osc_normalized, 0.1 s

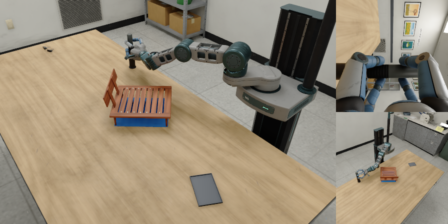R 292 -833 918, -16 -99 0, -69 11 72, 54, tips 0 -36 157, 36 0 157, 0 36 157, -36 0 157. Base. Camera 1289 658 1746, -52 -60 -61, -75 66 0

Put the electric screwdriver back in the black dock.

[0.002, -0.001, 0.000, 0.000, 0.000, 0.000, -0.12, 0.000, 0.000, 0.000, 0.000, 0.000, 0.000, 0.000, 0.000, 0.000, -0.009, 0.000, 0.000, 0.000, 0.000, 0.000]
